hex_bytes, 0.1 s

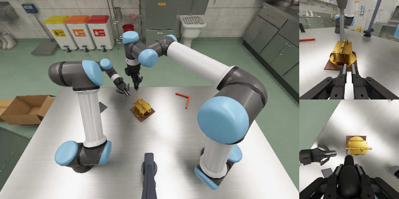R -92 541 554, -1 100 1, 64 2 -77, 35. L -184 746 617, 61 31 -73, -74 -8 -66, 10. Camera 856, 0 80 60, 100 0 0

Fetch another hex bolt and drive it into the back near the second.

7FF78C772800800801B4B7AE8E479584E713731E07
